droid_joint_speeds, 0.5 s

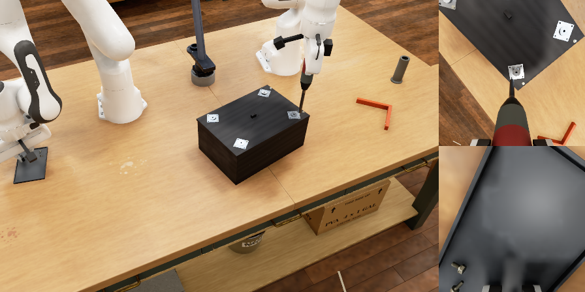R joints -79 20 2 156 -11 4 -84, 166 -726 17, 0 0 -100, 31 -95 0, 17. L joints 19 -9 8 127 4 62 -95, 500 124 341, -1 -2 -100, -86 51 0, 35. Camera 1279 -528 998, -64 30 -71, 43 91 0

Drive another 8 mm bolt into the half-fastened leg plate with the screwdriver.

[-0.03, -0.11, 0.04, 0.03, 0.05, 0.08, 0.04, 0.79, 0.00, 0.00, 0.00, 0.00, 0.00, 0.00, 0.00, 1.00]
